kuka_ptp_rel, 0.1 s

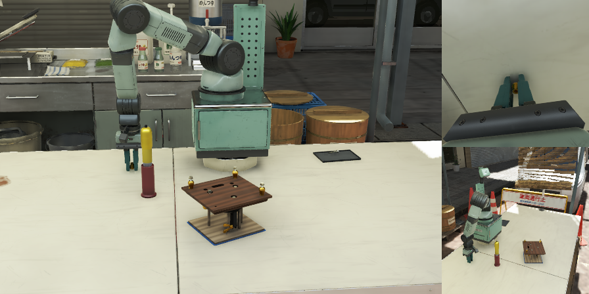R joints 58 59 -25 133 113 23 -6, 48 -342 12, 0 0 -100, 0 -100 0, 16. Camera 1838 -210 707, -94 9 -33, 9 100 1

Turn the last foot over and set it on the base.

PTP_REL {A1 0.58, A2 -0.08, A3 0.21, A4 -0.09, A5 -0.65, A6 0.22, A7 0.15}
GRIP(0.0)
